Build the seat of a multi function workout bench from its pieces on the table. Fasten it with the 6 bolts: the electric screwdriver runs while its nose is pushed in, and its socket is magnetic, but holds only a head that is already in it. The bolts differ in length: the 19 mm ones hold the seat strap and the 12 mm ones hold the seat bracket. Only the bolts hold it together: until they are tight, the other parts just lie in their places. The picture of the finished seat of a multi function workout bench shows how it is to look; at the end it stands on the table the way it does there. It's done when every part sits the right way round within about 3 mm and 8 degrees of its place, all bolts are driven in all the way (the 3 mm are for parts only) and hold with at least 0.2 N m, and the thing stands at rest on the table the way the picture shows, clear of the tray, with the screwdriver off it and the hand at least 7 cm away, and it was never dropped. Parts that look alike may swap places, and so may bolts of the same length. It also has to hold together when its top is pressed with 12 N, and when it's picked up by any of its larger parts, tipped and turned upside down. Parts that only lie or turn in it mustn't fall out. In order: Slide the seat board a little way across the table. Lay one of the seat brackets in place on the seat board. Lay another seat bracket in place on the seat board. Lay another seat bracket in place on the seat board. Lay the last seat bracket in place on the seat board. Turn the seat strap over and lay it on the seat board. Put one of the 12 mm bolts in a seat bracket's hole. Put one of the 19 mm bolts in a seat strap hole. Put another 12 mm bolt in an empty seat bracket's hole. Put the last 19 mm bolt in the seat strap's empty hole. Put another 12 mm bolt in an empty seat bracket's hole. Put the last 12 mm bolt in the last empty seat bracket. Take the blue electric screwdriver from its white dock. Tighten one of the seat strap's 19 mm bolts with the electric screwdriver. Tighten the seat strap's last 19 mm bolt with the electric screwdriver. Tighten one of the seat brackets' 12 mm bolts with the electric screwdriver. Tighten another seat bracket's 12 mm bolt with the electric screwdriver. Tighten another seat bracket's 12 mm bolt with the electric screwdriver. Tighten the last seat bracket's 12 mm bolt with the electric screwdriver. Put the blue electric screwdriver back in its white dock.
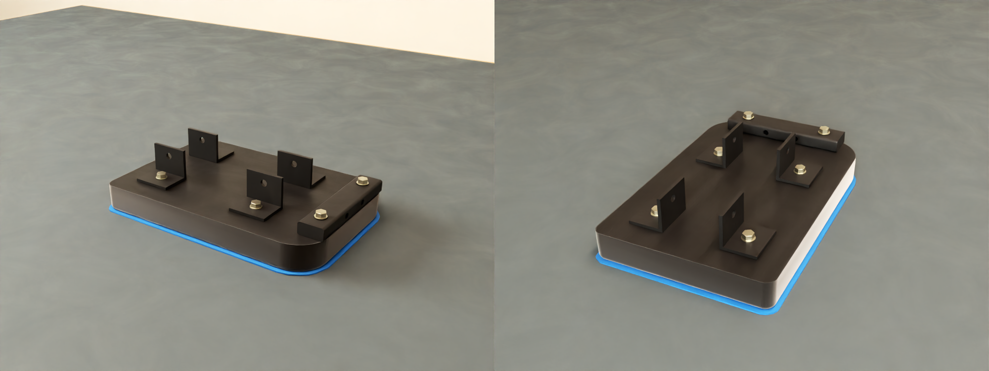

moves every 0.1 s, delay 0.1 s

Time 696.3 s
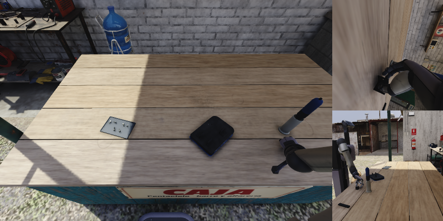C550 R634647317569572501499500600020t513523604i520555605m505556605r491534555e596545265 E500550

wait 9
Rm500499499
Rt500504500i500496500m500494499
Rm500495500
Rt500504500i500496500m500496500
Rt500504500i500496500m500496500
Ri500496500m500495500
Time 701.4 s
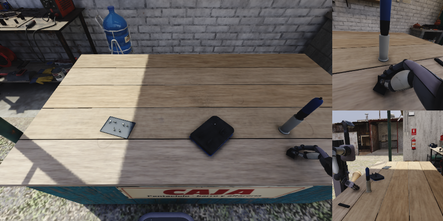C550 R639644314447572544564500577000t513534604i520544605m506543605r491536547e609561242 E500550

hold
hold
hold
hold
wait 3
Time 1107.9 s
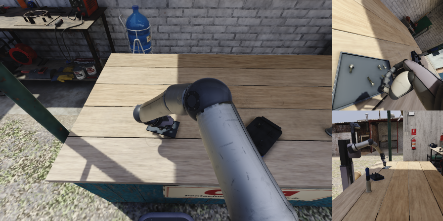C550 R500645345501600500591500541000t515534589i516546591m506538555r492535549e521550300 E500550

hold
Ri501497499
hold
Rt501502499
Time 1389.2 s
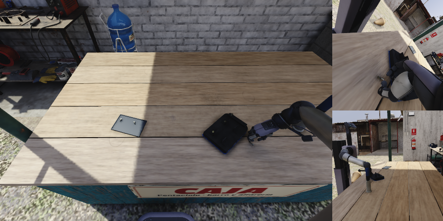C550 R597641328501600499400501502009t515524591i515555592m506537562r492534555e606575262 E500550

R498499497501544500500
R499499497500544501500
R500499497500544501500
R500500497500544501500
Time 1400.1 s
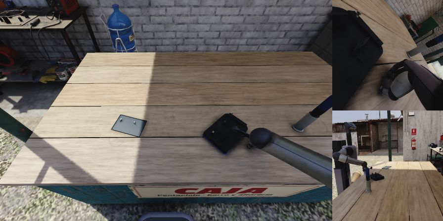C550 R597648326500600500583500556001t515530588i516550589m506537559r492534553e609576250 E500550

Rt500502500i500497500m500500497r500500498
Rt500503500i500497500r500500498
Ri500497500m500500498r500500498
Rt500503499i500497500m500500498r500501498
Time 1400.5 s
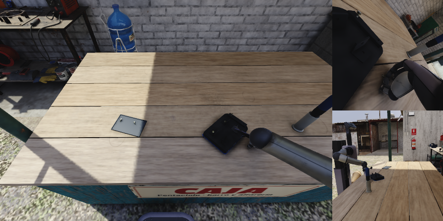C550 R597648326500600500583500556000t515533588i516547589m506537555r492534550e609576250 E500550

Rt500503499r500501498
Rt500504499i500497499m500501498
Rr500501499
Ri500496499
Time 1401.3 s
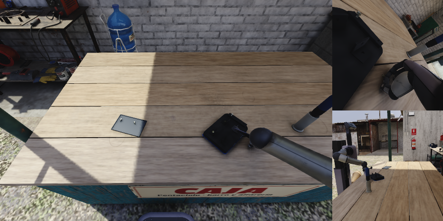C550 R597648326500600500583500556000t515534589i516545590m506538552r492536547e609576250 E500550

Rm500499503r500499502
hold
hold
Rr500500501
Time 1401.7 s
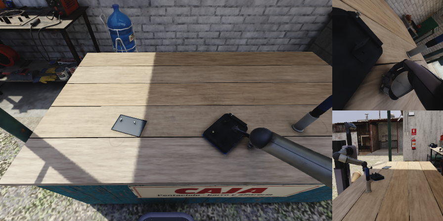C550 R597648326500600500583500556000t515533589i516545590m506537555r492535549e609576250 E500550

Rm500500501
R500500500
R500498500
R500495499m500501499
R499490499t500503499r500500499
R499486499
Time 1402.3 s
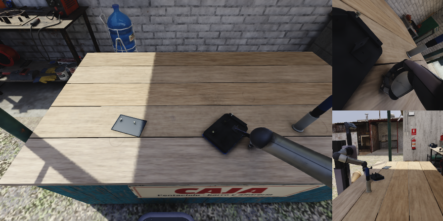C550 R597648326500600500583500556000t515533589i516545591m506537556r492535550e609576249 E500550

R498483500
R498486500i501497499
R498491500t501502500
hold
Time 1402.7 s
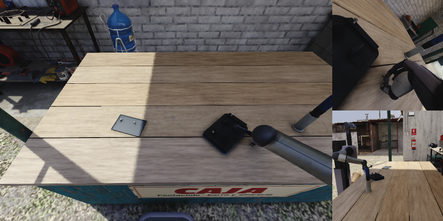C550 R596643326500600500583500556000t515534589i516545591m506538555r492535549e609575248 E500550

R499498500i500497498
Rt500503499
hold
hold
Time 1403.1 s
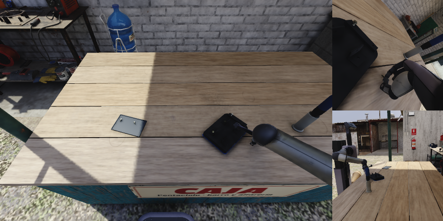C550 R596642326500600500583500556000t515533590i516545591m506538555r492535549e609575248 E500550

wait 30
Rt500502499
hold
hold
hold
R499498501499500499500
R499491505496499497500
R498483510492498495500
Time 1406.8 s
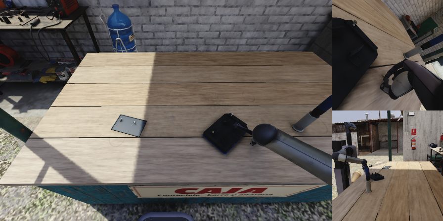C550 R596642326500600500583500556000t515534590i516545591m506538555r492535549e609575248 E500550

R497479517488497492500
R495479523485497489500
R494483527483496487500
R492487529482496486500
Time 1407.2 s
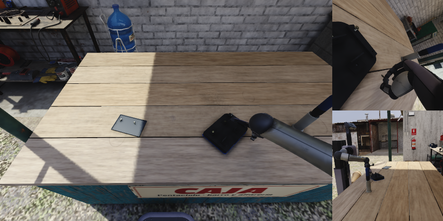C550 R596636331510599486581500559000t515534590i516545591m506538555r492535549e606572260 E500550

R492492528482496486500
R493496526483496486500
R494498524484497487500
R495499523485497488500
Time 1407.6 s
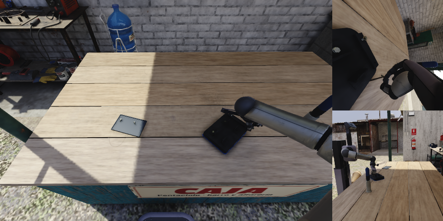C550 R594633339525591468578500562000t515534590i516545591m506538555r492535549e598568277 E500550

R495498520488497490500e475502531
R495497516491498492500
R495497511493498494500
R496496508495499495500
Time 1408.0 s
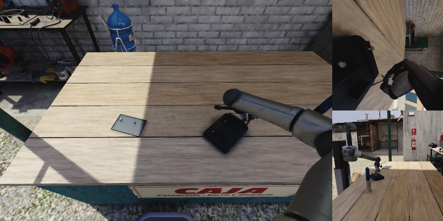C550 R594632345536582456577500564000t515534590i516545591m506538555r492535549e590568286 E500550

R497497505496499496500
R497497504498499497500
hold
hold
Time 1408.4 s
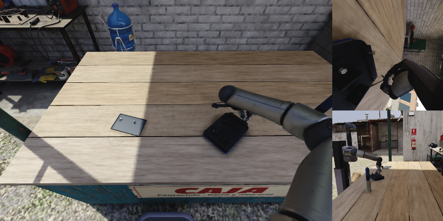C549 R593630348539579453577500564000t515534590i516545591m506538555r492535549e587566289 E500550

hold
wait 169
R499499499499500500500
R500502499496500497500t500503499i501496497
R500505498491500492500m500500499
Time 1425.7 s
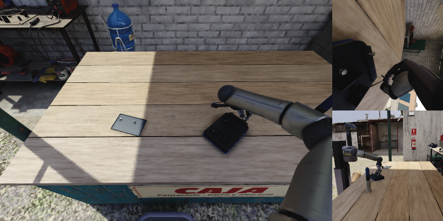C549 R592629348540579453576500565000t515534590i516545591m506538555r492535549e586566289 E500550

R500508498489500490500r500501499
R499508498489500490500
R500506499491500492500
R500504499493500493500
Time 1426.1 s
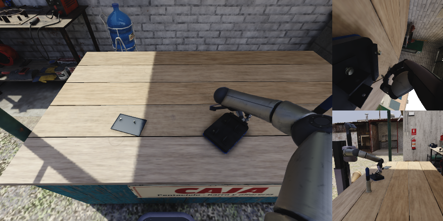C549 R593632347547568444576500565000t515534590i516545591m506538554r492536548e581568294 E500550

R500503499495500495500
R499502499496500496500
hold
hold
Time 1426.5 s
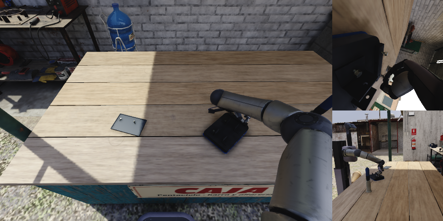C549 R593633347551562440576500565000t515534590i516545591m506538554r492536548e578570296 E500550

hold
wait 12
R500500499
R499501499
R499502499
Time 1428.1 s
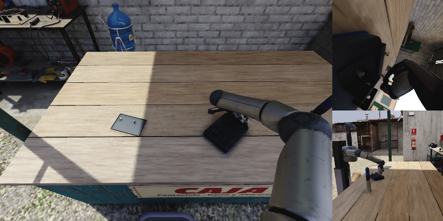C549 R593633347551561440576500565000t515534590i516545591m506538554r492536548e578570296 E500550

R499502500
R499502500
R498501500
R498500499499500499500t501503499
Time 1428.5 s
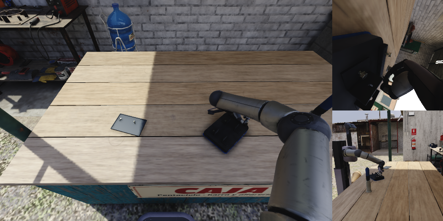C549 R593634347551561440576500564000t515534590i516545591m506538554r492536548e578570296 E500550

R499499500497500498500
R499499499496500496500
R499499499494500495500
R499499499494500494500
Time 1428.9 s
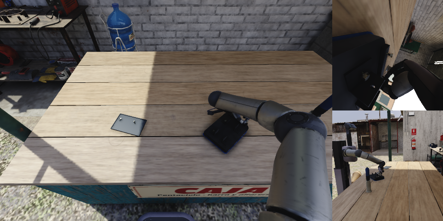C549 R593634347553558438576500564000t515534590i516545591m506538554r492536548e577571297 E500550

R500500499493500494500
R499500500493500494500
R500500500493500494500
R499500501494500495500
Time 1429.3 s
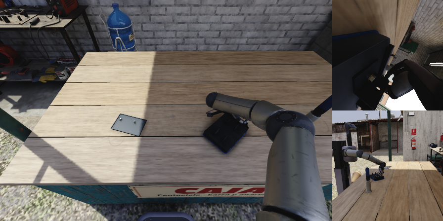C549 R593634347557548433576500564000t515533590i516545591m506538554r492536548e572573300 E500550

R499501501496500496500
R498501501e492500504
R498501500
R498500500t500504498i500498501
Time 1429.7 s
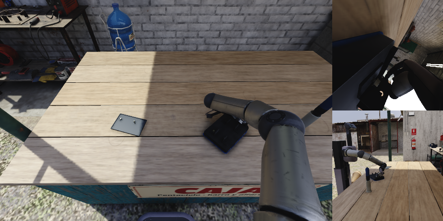C549 R593634347558544431576500564000t515534590i516543589m506537554r492536548e569574301 E500550

R498500500
Ri500498500
R499499499t500504498
Ri500497499
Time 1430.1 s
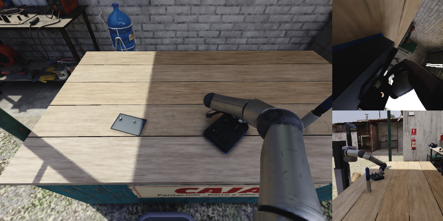C549 R593634348558544431577500564000t515535590i516543591m506537554r492536548e569573302 E500550

hold
hold
hold
hold
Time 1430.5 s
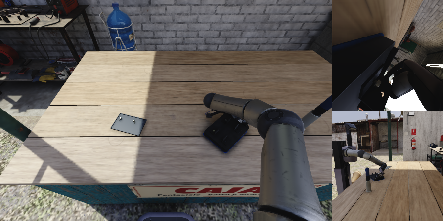C549 R593634347558544431576500564000t515535590i516543591m506537554r492536548e569573302 E500550

hold
hold
hold
hold
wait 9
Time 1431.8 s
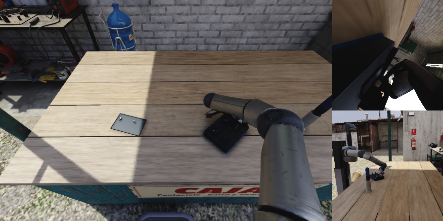C549 R593634347558544431576500564000t515535590i516543591m506537554r492536548e569573302 E500550

hold
hold
hold
hold
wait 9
